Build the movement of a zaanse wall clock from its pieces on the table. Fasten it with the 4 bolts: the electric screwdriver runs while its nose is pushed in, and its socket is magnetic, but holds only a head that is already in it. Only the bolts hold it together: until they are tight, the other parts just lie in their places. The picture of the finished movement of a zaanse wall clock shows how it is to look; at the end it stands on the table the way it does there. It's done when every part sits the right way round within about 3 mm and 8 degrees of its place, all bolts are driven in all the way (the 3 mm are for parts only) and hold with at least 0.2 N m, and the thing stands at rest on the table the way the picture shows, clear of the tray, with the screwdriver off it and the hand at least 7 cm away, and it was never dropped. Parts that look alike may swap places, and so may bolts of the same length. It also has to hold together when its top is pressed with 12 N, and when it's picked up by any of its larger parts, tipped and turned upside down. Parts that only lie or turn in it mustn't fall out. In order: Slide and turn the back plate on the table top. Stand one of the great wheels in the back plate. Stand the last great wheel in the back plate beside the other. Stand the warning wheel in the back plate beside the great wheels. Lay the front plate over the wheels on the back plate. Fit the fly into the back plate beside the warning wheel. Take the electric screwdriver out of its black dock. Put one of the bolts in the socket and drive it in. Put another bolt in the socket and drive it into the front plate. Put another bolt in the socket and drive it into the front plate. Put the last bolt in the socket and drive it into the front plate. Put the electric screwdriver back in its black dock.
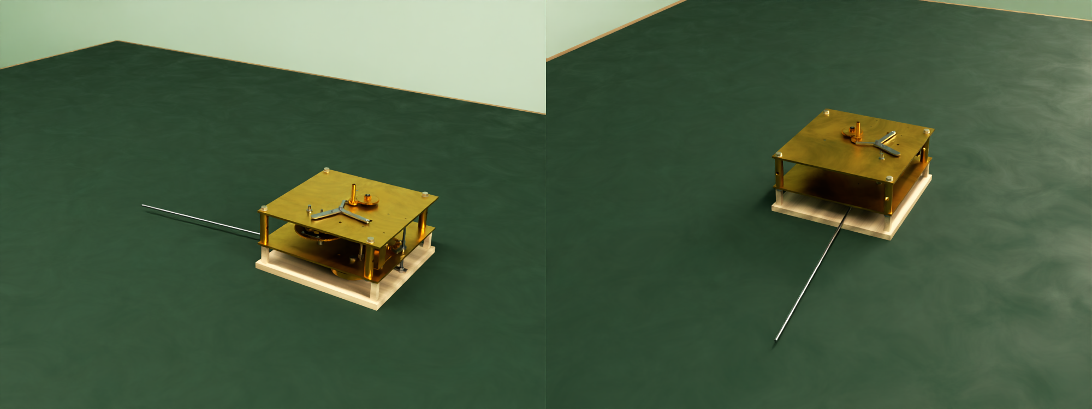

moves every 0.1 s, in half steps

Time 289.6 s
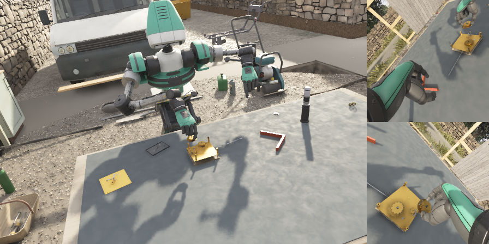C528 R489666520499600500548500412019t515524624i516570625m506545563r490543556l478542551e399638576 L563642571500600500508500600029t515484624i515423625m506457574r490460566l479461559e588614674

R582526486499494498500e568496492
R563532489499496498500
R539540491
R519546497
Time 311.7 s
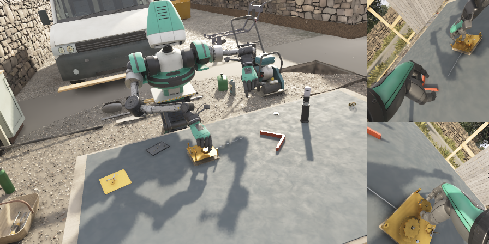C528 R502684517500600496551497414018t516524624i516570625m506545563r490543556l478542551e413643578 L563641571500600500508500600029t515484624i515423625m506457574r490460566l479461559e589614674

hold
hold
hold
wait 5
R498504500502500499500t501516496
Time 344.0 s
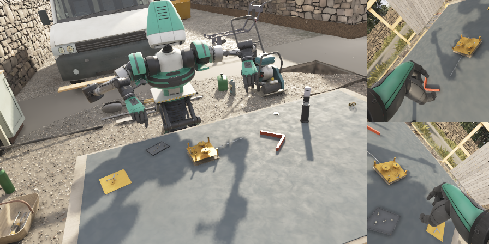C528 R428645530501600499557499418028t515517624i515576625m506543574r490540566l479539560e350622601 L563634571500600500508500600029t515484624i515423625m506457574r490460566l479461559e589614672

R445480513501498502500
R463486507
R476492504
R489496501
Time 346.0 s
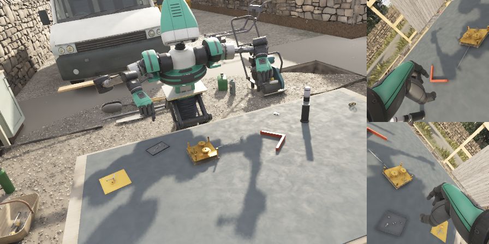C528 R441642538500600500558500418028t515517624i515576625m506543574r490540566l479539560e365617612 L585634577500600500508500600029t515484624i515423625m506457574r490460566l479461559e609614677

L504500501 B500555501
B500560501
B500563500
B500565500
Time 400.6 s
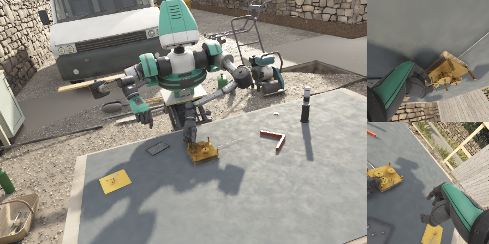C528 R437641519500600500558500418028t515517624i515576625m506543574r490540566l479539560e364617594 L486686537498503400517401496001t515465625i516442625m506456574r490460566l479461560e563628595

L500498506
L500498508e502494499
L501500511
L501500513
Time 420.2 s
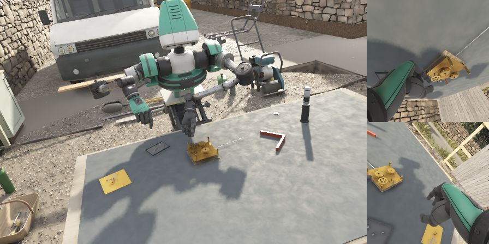C528 R437641519500600500558500418028t515517624i515576625m506543574r490540566l479539560e364617594 L486677545498503400517402496001t515465625i516442625m506456574r490460566l479461560e566624595

B498492500
B495485500
B493477500
L494498500 B491470500
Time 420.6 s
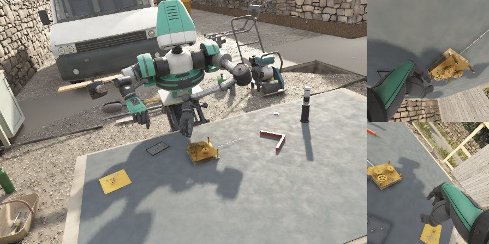C528 R432641519499600500558500418028t515517624i515576625m506543574r490540566l479539560e358617594 L481677545498504400517402496001t515465625i516442625m506456574r490460566l479461560e561624596

B489463500
B487458500
B486454500
B485451499
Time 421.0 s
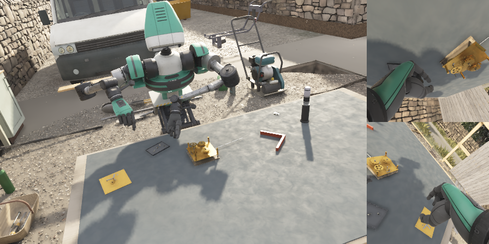C528 R414641520500600500558500418028t515517624i515576625m506543574r490540566l479539560e341617594 L463677546498503400517402496001t515465625i516442625m506456574r490460566l479461560e543624596

B484449499
B484449500
B484450500
B485452500
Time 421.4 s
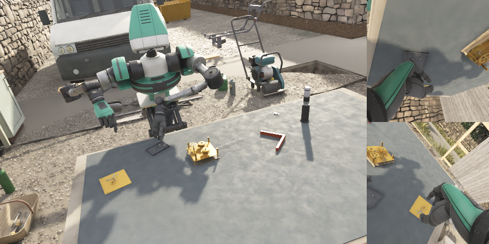C528 R392642520500600500558500418028t515517624i515576625m506543574r490540566l479539560e319617595 L441677546498503400517402496001t515465625i516442625m506456574r490460566l479461560e522624596

B487455500
B488461500
B489467499
B491473499
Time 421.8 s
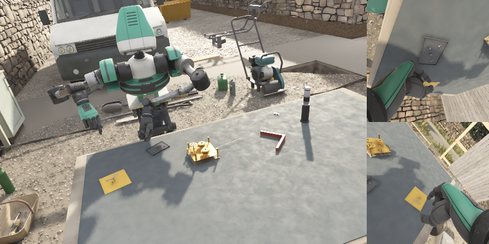C528 R375642521500600500558500418028t515517624i515576625m506543574r490540566l479539560e302617596 L424677547498504400517402496001t515465625i516442625m506456574r490460566l479461560e504624597

B494480500
B497488500
B499494500
B500492500
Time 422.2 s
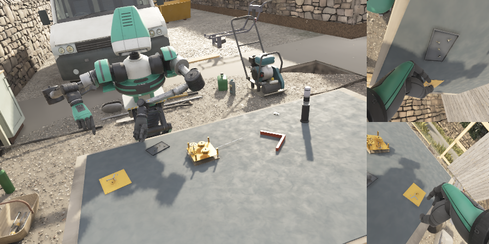C528 R369642521500600500557500418028t515517624i515576625m506543574r490540566l479539560e296617596 L418677547498503400517402496001t515465625i516442625m506456574r490460566l479461560e498624597

B501483500
B501472500
B502463500
B502455500
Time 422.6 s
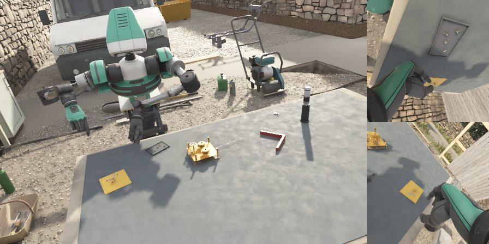C528 R360641518500600500558500418028t515517624i515576625m506543574r490540566l479539560e286617593 L409677544498503400517402496001t515465625i516442625m506456574r490460566l479461560e489624594

B502448500
B502443500
B503441500
B503441500
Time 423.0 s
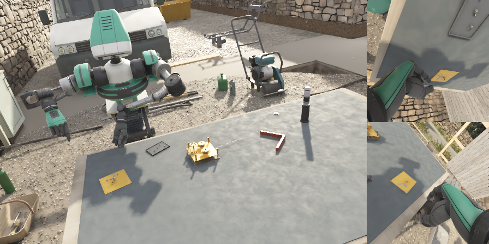C528 R338641511500600500557500418028t515517624i515576625m506543574r490540566l479539560e265617586 L387677537498503400517402496001t515465625i516442625m506456574r490460566l479461560e467624587

B502442500
B502445500
B502451500
B502459500
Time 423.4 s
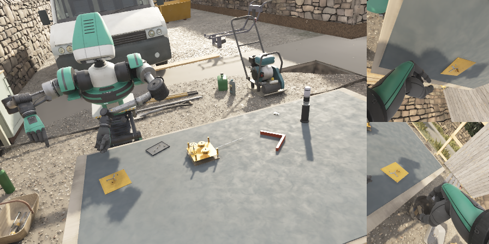C528 R316642504500600500558500418028t515517624i515576625m506543574r490540566l479539560e243617579 L365677530498504400517402496001t515465625i516442625m506456574r490460566l479461560e446624580

B501468500
B501478500
B500488500
hold
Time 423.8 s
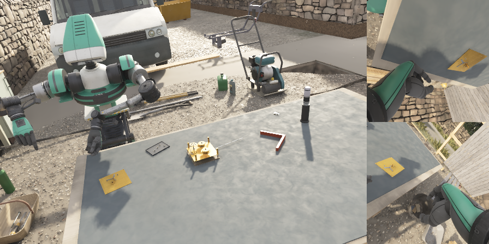C528 R307642501500600500558500418028t515517624i515576625m506543574r490540566l479539560e234617577 L356677527498504400517402496001t515465625i516442625m506456574r490460566l479461560e436624577

hold
hold
hold
hold
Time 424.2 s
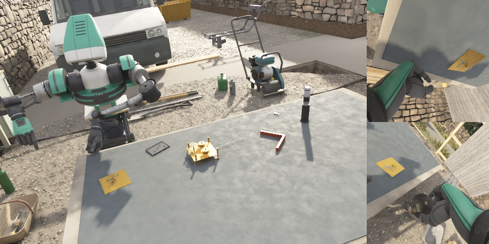C528 R307641501500600500558500418028t515517624i515576625m506543574r490540566l479539560e234617577 L356677527498503400517402496001t515465625i516442625m506456574r490460566l479461560e436624577

hold
hold
hold
hold
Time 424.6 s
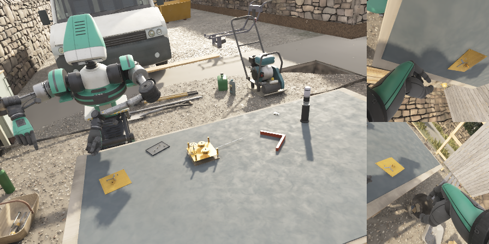C528 R307641501500600500558500418028t515517624i515576625m506543574r490540566l479539560e234617577 L356677527498503400517402496001t515465625i516442625m506456574r490460566l479461560e436624577

hold
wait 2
Lt500504501i500494502m500500503
Lt500518503i499479503m500500518
Lt500534502i504466502m499481540
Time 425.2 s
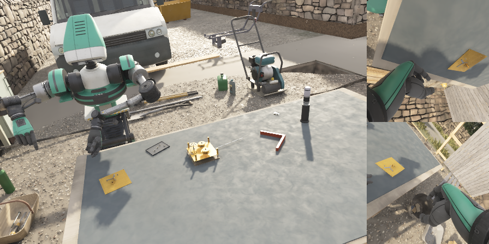C528 R307641501500600500558500418028t515517624i515576625m506543574r490540566l479539560e234617577 L356677527498503400517402496019t515476627i515427628m506457587r490460566l479461560e436624577

Lt500540497i505465498m499450544
Lt501530495i506474495m501441529
Li505486496m502463509
Lm501481500
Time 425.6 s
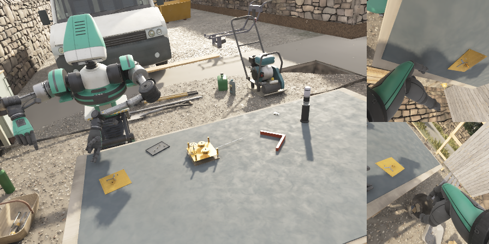C528 R307641501500600500558500418028t515517624i515576625m506543574r490540566l479539560e234617577 L356677527498503400517402496096t516511623i522399626m506400625r490460566l479461560e436624577

hold
Lm500495500
hold
Rt500498501i500503501
Rt500491501i500511501
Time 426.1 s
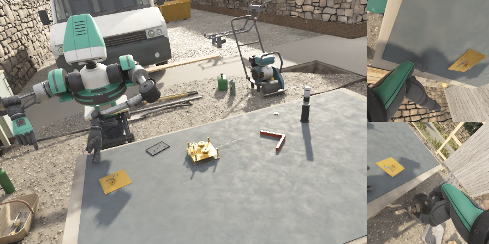C528 R307641501500600500558500418031t515515625i515579626m506543574r490540566l479539560e234617577 L356677527498503400517402496096t516512623i523398626m506393625r490460566l479461560e436624577

Rt500481501i500521501
Rt500476498i500524498
Rt500481497i500516497
hold
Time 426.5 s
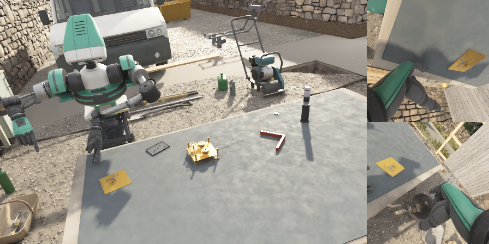C528 R307641501500600500558500418068t515491623i515604624m506543574r490540566l479539560e234617577 L356677527498503400517402496096t516512623i523398626m506393625r490460566l479461560e436624577

hold
Rt500498500
Ri500501500
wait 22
Rt500509501i500496501 Lt499490502i500502500m500505500
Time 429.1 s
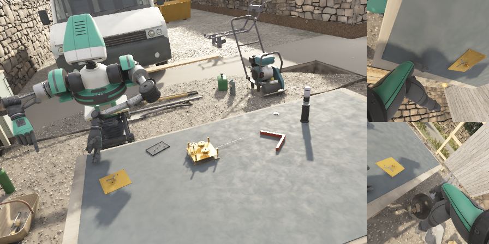C528 R307641501500600500558500418071t515488623i515604624m506543574r490540566l479539560e234617577 L356677527498503400517402496096t516512623i523398626m506394625r490460566l479461560e436624577

Rt500514501i500490501 L502500499503498503500t499484502i500508500m500510500
Rt500514500i500488501 L507500498506498508500t500484501i500508499m500512500
Rt500511494i500491499 L512500495509496515500t500489500i501506499m500512500
Rt500512487i500491490 L517500492512494519500t500490500i501507499m500512500
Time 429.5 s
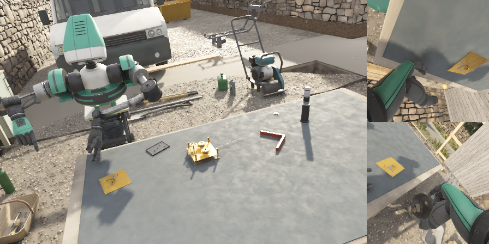C528 R307641501500600500558500418045t515506621i515589625m506543574r490540566l479539560e234617577 L358677526499508400524403492071t515494624i524408626m506409625r490460566l479461560e439624579

Rt501511484i501489484 L521500491516490525500t500487500i500511500m500512500
R502500500t501510488i501490484 L523500489518490527500t500487500i500511500m500512500
R506502500498496500500t501512494i501491491 L523500489517490529500t500490500i500512500m500512500
R513506499496492501500t501510498i501490497 L523500489518492527500t500491500i500512500m500512500
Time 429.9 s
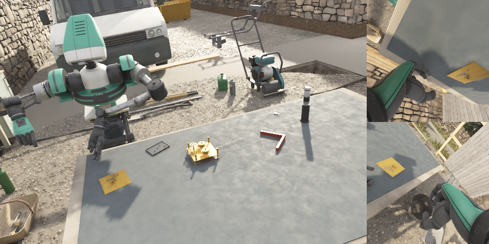C528 R308642501500600499559499419023t516521607i516575608m506543574r490540566l479539560e234617576 L363678525504521402543411483041t515480625i524423626m506424625r490460566l479461560e446625583

R523510500492486500500t501511500i501489500 L521500489516492525500t500491500i500512500m500512500
R532514498490482499500t501507500i501489500 L519500488515492522500t500490500i500512500m500512500
R538520497488476499500i501495500 L519500488515492522500t501492498i499505499m500504499r500500499l500500499
R540522496486474498500t500503500i500496500 L521500491515492522500t502476491i498513496m500511495r500500497l500500498
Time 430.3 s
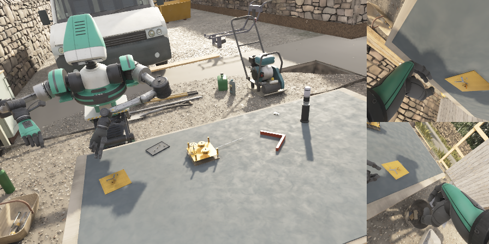C528 R315645501501600492570494429009t518530607i518564608m506543574r490540566l479539560e235620575 L367679522505532405558422477017t516468624i523436625m506436625r490460566l479461559e452625588

R538522497486474498500t500497499i501495498r500500499l500500499 L519500488513494522500t504464483i497519493m499518492l500500497
R533518498486476498500t501507495i503486493m500500497r500500497l500500498 L519500490513494522500t505465480i498520492m499519491r500500497
R531516500488480499500t502517490i504480488l500500497 L521500491515492522500t503480489i499513495m499511495r500500497l501500497
R529514499490482499500t502520490i503484490m500500497r500500497 L521500491517492523500t498520508i501495503m501489506r500500502l500500502
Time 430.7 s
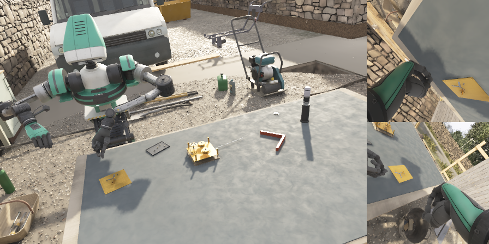C528 R321649500503599483580487441000t518538602i520550602m506543571r490540564l479539557e236623574 L371679521504542409571435473000t517447616i524443623m505451618r490460562l479461556e456624592

R527512499490482499500t499495503i498512507m500500503r500500502l500500502 L521502489516492525500r500499504
R526512496490482499500i498511506m500500502r500500502l500500502 L524502486518490527500t498520507
R526514496490482499500t499493504m500500502 L528502487519490530500r500500502l500500502
R528514497490482499500i499504501m500500501r500501501l500500501 L531500485519490530500i500499500l500500501
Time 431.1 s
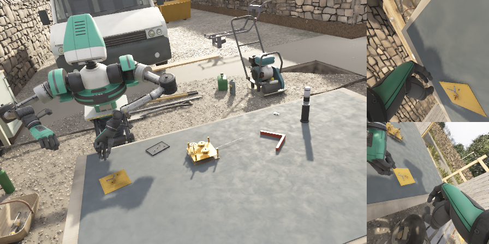C528 R327652499506597477587484453004t517533606i518561608m506543573r490540565l479539559e238625572 L376680518501554416584454471015t515468624i524438626m506438625r490460566l479461560e460624597

R530516497490480499500 L531502485519490532500
R532516496488478499500 L529502483521490532500
R536520497486476498500 L529502483521488532500
R540522496486474498500 L529502483521488532500
